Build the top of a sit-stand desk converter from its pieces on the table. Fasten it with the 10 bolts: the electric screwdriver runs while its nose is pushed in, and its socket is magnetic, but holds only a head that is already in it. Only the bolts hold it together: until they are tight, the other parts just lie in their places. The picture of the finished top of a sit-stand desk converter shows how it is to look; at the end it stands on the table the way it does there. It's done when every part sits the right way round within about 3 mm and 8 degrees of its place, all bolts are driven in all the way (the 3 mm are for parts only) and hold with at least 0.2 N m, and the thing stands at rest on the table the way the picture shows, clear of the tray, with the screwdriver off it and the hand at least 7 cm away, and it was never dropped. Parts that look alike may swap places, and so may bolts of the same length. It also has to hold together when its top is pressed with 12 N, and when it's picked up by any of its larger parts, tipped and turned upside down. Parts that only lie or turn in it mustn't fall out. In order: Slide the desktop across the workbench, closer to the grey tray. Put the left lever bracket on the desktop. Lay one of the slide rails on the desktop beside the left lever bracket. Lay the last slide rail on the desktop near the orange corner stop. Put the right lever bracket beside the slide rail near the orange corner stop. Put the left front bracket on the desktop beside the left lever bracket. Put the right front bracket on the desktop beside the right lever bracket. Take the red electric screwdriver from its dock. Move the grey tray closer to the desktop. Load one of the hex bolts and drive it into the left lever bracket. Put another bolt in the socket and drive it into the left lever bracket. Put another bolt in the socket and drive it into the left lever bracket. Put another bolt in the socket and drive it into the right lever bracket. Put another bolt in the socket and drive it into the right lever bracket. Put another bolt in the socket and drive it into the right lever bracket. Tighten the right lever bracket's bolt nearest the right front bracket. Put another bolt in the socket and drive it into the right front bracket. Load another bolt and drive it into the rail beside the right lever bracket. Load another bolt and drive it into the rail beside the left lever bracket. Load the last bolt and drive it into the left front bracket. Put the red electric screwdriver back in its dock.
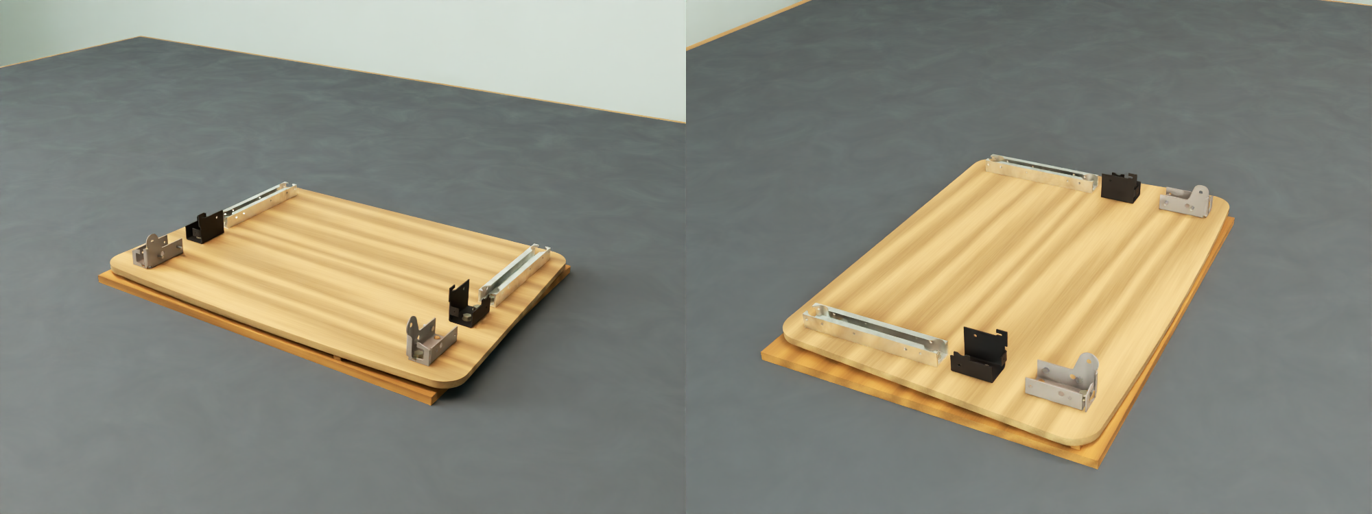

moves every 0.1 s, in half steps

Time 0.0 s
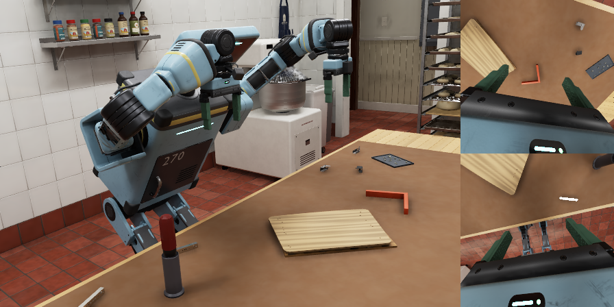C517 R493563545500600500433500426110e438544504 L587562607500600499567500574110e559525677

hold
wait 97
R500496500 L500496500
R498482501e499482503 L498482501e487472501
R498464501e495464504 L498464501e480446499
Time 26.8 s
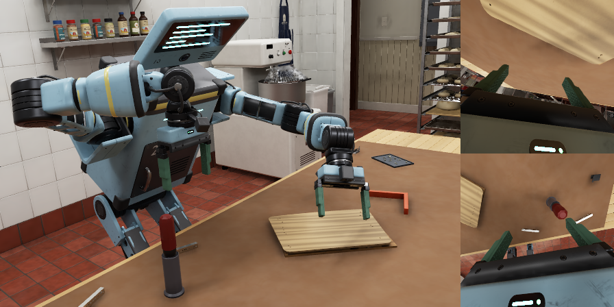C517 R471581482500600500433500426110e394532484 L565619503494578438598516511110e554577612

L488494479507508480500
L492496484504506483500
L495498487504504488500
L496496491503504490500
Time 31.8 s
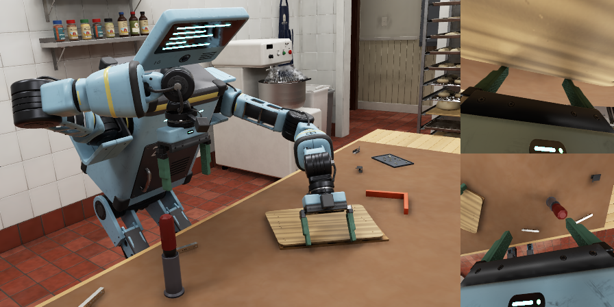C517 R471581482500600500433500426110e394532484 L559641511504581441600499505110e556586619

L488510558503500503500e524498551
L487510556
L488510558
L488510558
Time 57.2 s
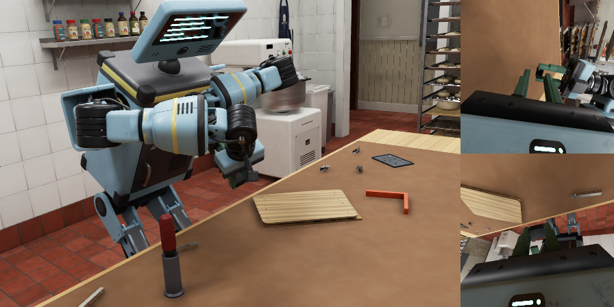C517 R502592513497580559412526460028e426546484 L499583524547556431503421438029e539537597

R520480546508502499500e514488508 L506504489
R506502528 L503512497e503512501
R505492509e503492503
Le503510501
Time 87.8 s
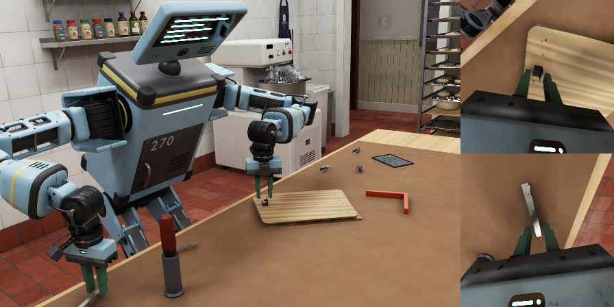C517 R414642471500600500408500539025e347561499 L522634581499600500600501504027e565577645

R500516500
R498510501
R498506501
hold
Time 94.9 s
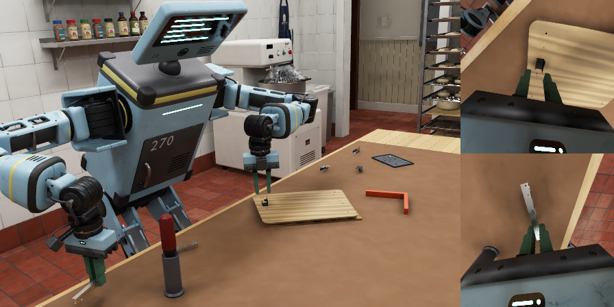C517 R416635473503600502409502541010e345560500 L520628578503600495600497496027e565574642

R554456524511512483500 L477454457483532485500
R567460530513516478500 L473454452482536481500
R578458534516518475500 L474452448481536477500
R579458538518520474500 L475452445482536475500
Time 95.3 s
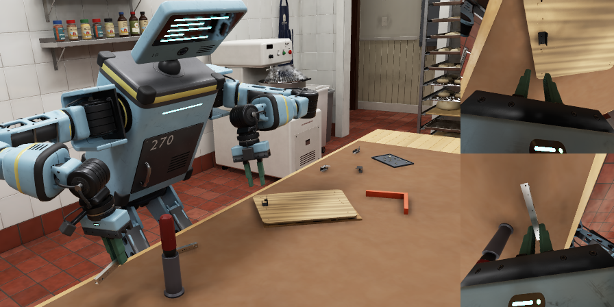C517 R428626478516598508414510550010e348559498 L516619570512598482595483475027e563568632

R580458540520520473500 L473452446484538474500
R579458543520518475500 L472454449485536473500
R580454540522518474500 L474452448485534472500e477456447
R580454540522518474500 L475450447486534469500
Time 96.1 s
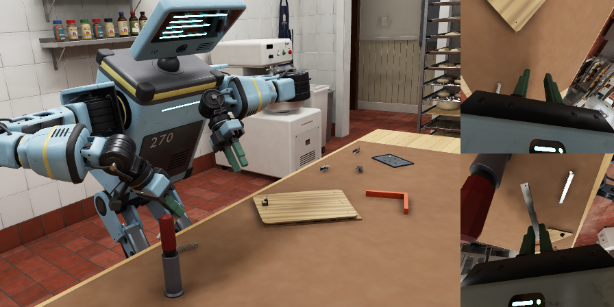C517 R463607496551581529436514576010e361554489 L504597546535579449552439441030e552548608

R574474542524504519500 L472450451492528462500
R573472540523500526500e610458464 L475448452492526462500
R572474541522500530500 L478460455494522468500e464468469
R573472540519500533500e627460483 L487470456494518472500
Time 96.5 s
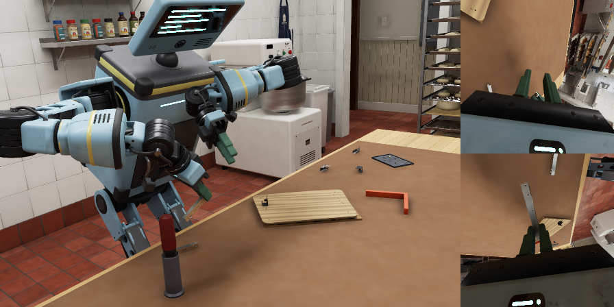C517 R482599506538582544438487577010e384546481 L497585534544562436517424438026e543537600

R570476544518498536500 L493486460497514480500e479492484
R573466540517498532500e627464507 L501490463497508486500
R570480542516500537500 L511516472500504494500
R566478539516500535500 L512520476
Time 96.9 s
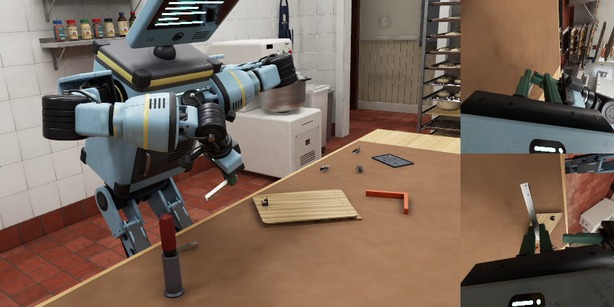C517 R497594516514582556445460573010e413539482 L498584526546556431503422438026e539535597

R560474535511498530500 L512514480
R549478526509498522500 L509510486
R532486516506500515500 L506506493
R516492509504500509500 L503504497
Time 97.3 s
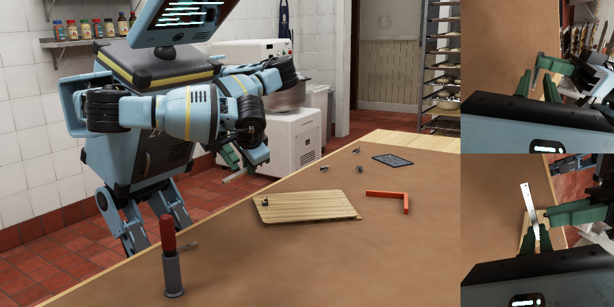C517 R508589522499579562453445569010e432539488 L500586523546556431503421438026e539537597

R506496504
hold
hold
hold
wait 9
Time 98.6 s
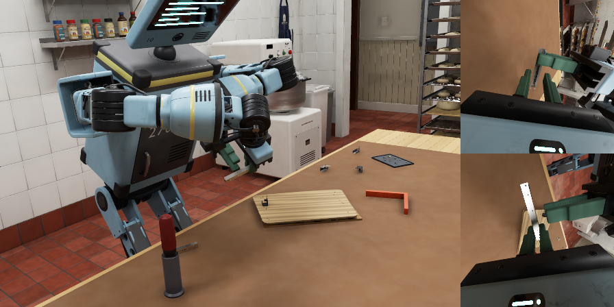C517 R509589522497578562454444569010e434539489 L500586523546556431503421438026e540537597

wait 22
L499500498
L501500497
L503504497
L506506493
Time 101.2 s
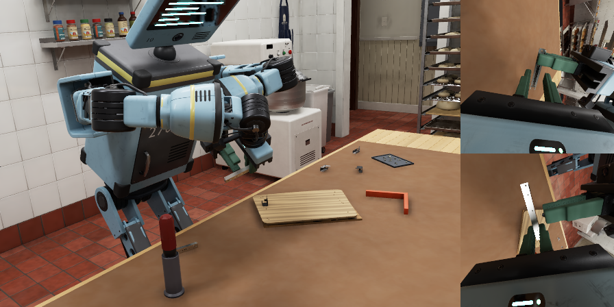C517 R509589522497578562454444569010e434539489 L500587522546556431503421438026e540537597

L507508491
L509510490
L507512491
L507510491
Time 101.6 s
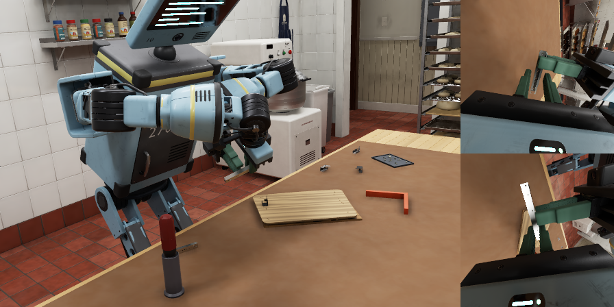C517 R509589522497578562454444569010e434539489 L502589520546556431503421438026e540539597

L505508492
L504504494
L500502496
hold
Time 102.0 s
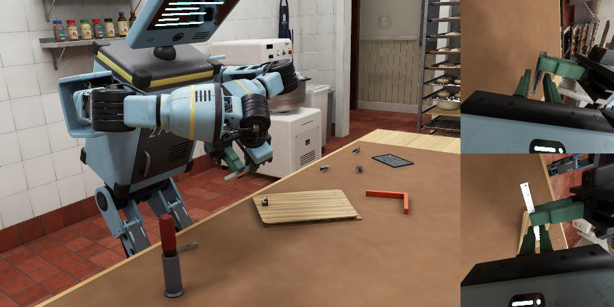C517 R509589522497578562454444569010e434539489 L503590518546556431503421438026e540540597

L500500500
L500500500500500500474
hold
L500500500
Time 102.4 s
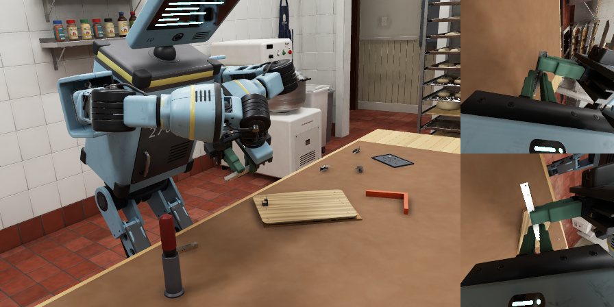C517 R509589522497578562454444569010e434539489 L503590518546556431503421438013e540540597

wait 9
R500500500500500500514
R500500500500500500508
hold
hold
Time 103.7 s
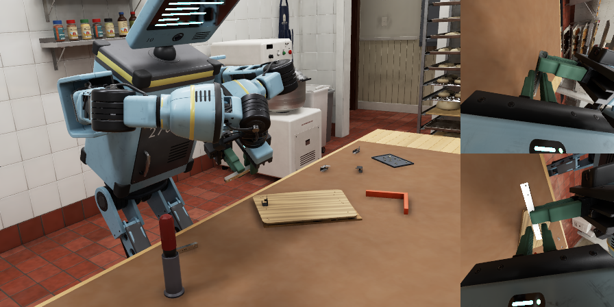C517 R509589522497578562454444569018e434539489 L503590519546556431503422438013e540540597

R499498498
R500494496
R501488491
R500480483
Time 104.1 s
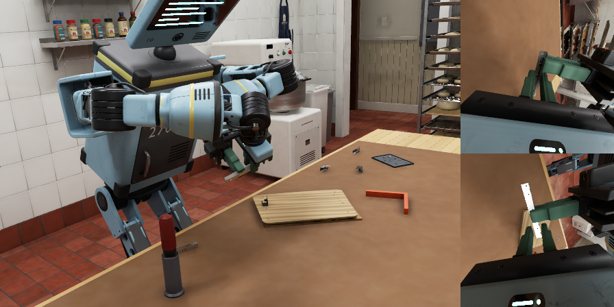C517 R509587521497578562454444569018e434538489 L503590518546556431503421438013e540540597

R499470475500500500505
R497468469499498498500 L501502502500498500500
R491474465496492495526 L505504507501496504500
R473492463493484488500 L512516519504490516500
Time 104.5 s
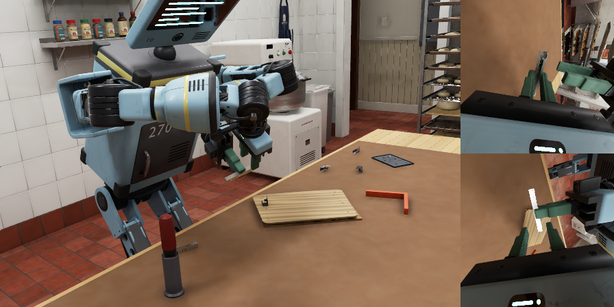C517 R507581514497580560449447568043e433536489 L503591520546558433507422438013e540540597

R456510459491476482537 L520528531504484528500
R442530456487468477500e445504478 L531542546507474540500
R435540454485460473540 L537554558509464550500
R431546454482458475527 L542560565513458555500
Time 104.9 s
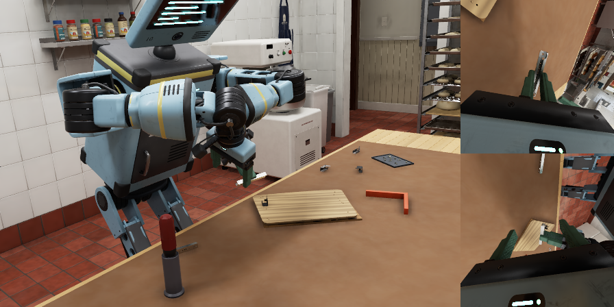C517 R494588504498586551424465555094e421537484 L511601531538576446545434440013e548549606

R431550454479460478523 L543562567515454554500e543548563
R431552454471464481500e428506487 L543560567517452549500
R429556454463470487500 L541560568520450546500
R435552454458474491500 L540556566523446543500
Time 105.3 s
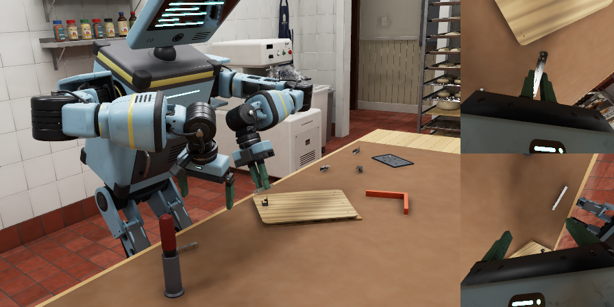C517 R479600493499596528409487539110e404539481 L520614545521593469585467459013e557559620

R442554454455478494500 L538560567523446538500
R452546459460484496500 L537560567526446533500
R464534469471490498500 L531556563526450529500
R480520482482494498500 L519550550522458524500
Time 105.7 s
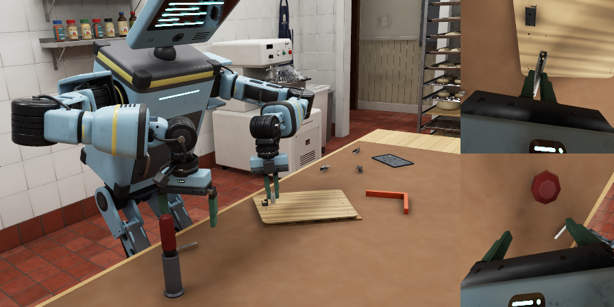C517 R470608486500600504405499531110e394541481 L527625558507599491599492489013e559568631

R493510492491496499500 L508546538517470515500
L497538520509484507500
L488528507505494502500e495510498
L488518502503498501500
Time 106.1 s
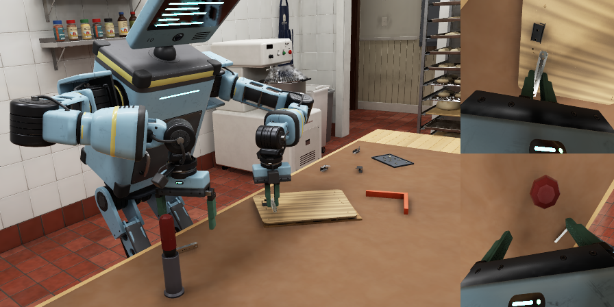C517 R469609485501600500404501529110e393541481 L526634563500600500600500504013e559572633

L492510501
hold
hold
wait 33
L497502499
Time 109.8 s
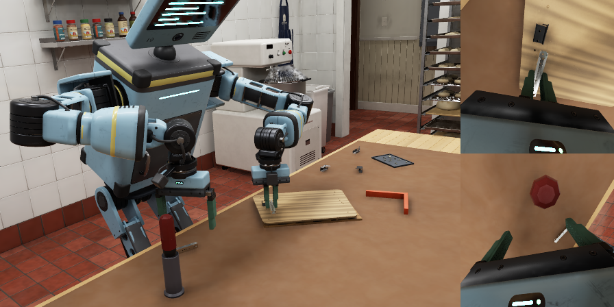C517 R469610485501600500404501529110e393541481 L525635563499600500600501504013e558573633

L493506498
L491508499
L492508501
L492508501
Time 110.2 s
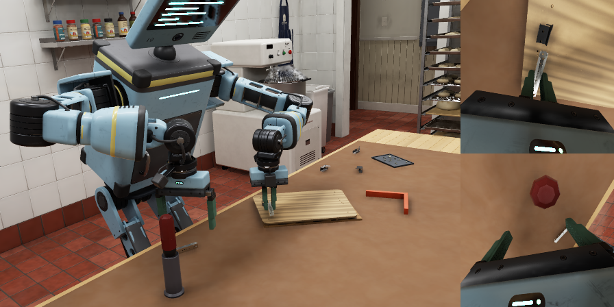C517 R469610485501600500404501529110e393541481 L524636563500600500600501504013e558574632

L493508498
L493508498499500498500
L494506500
L496506500
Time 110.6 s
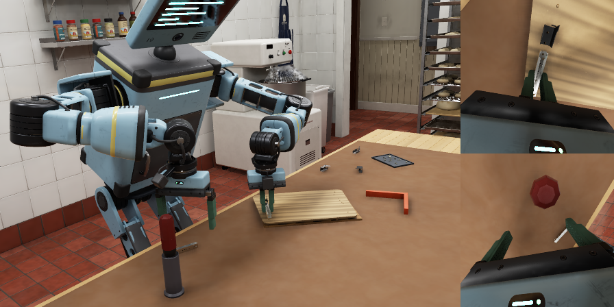C517 R469610485501600500404501529110e393541481 L522638563500600500600500504013e557575631

L496508501
L498508501
L500506500
L500506500
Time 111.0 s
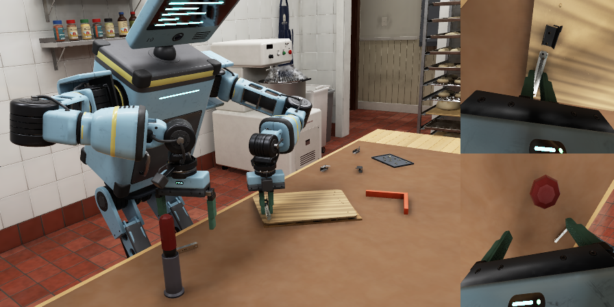C517 R469610485501600500404501529110e393541481 L522640563500600499600500504013e557576631

L500506500
L500500500
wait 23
L500502500
L501502502
L499502503
L498502501
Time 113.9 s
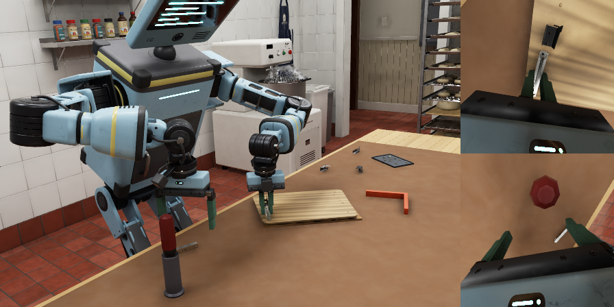C517 R469610485501600500404501529110e393541481 L522640563500600499600500504013e557576631

L497502499
L499502498
hold
hold
L500502500
L500500500
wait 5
L500500500500500500515
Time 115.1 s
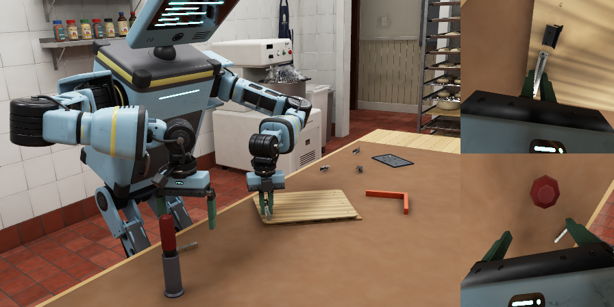C517 R469610485501600500404501529110e393541481 L522640563500600500600500504013e556576631

L500500500500500500510
hold
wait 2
L500496500
L500492500
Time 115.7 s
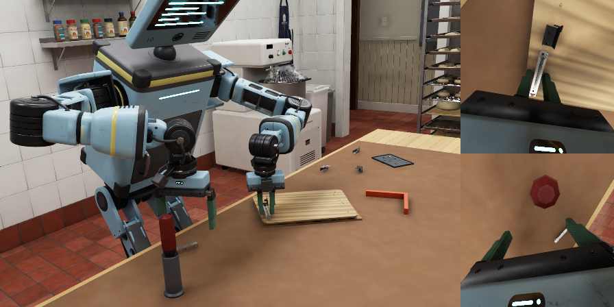C517 R469610485501600500404501529110e393541481 L522640563500600500600500504023e557576631

L500488500
L500484500
L500482500
L500484500
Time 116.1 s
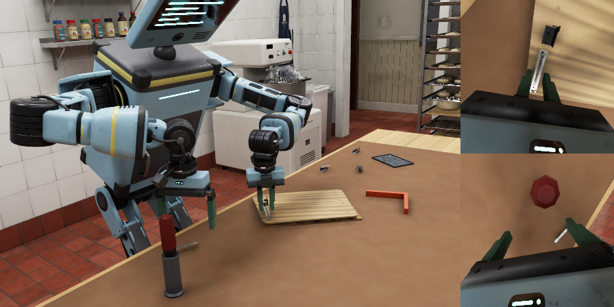C517 R469610485501600500404501529110e393541481 L522637563500600499600500504023e557575631

L500488500
L500492500
L500496500
hold
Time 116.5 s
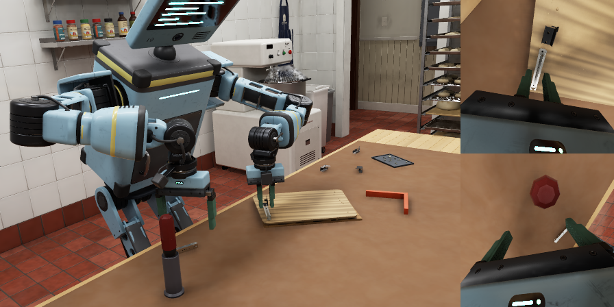C517 R469610485501600500404501529110e393541481 L521634563500600500600500504023e557574631

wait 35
R499502503
R497504510
R493510522
R487520537
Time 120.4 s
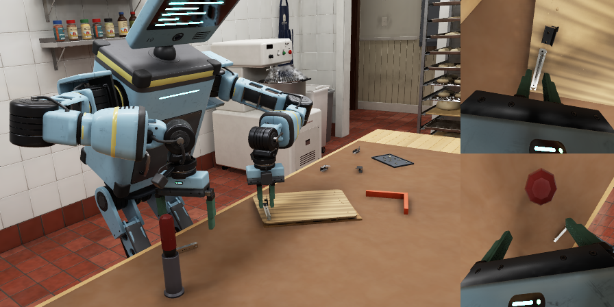C517 R468611487501600500404501529110e392541481 L521634563500600500600500504023e557574631

R481530550
R476534561
R473536568
R473538575e502512499
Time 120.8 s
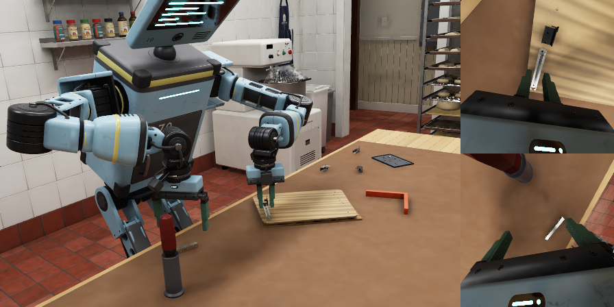C517 R463618500501600500404501529110e390545481 L521634563500600500600500504023e557574631

R476538576
R480532565
R481526552
R488518537
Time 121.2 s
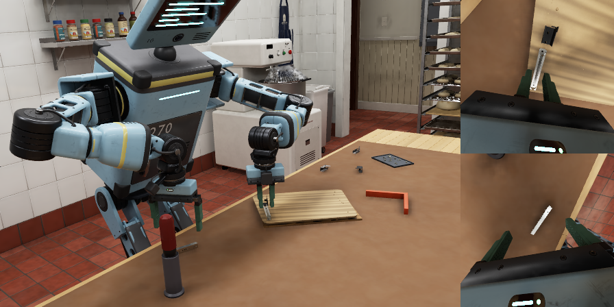C517 R458625515501600500404501529110e393548481 L522634563500600499600500504023e557574631

R493510522
hold
hold
R500500500
hold
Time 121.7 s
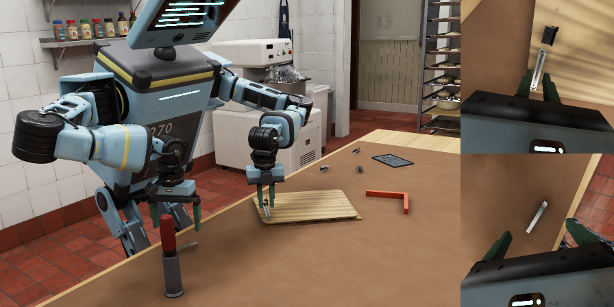C517 R457626518501600500404501529110e393549481 L521634563500600500600500504023e557574631

hold
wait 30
R500500500500496500497
R503502501500488500507
R504504500500474500491
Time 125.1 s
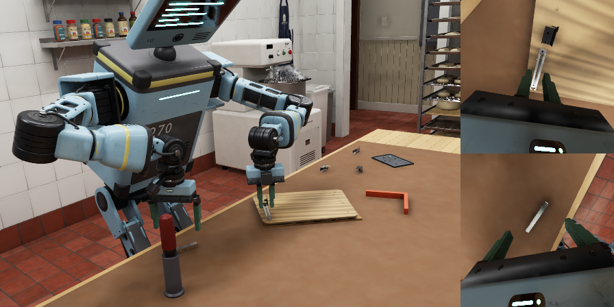C517 R457627518501600500403501525107e394549481 L521634563500600500600500504023e557574631

R505506502500454500500e511492500
R506506504500438500479
R508506505500422500500
R508508505500414500488
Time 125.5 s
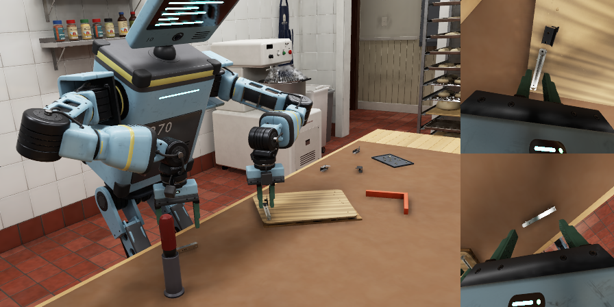C517 R459628519500600500404501471078e396548481 L521634563500600500600500504023e557574631

R508508505500412500500e519492499
R509508507500410500487
R511508506500410500500
R511508506500410500488e522492500
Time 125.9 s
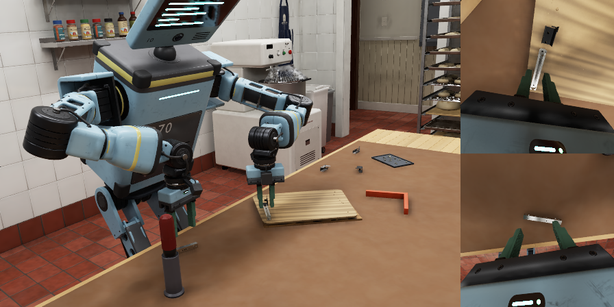C517 R462630520500600501445501417053e400547481 L521634563500600500600500504023e557574631

R510508505500410500500
R510508505500410500487
R508508505500410500500e522492502
R508510505500416500492
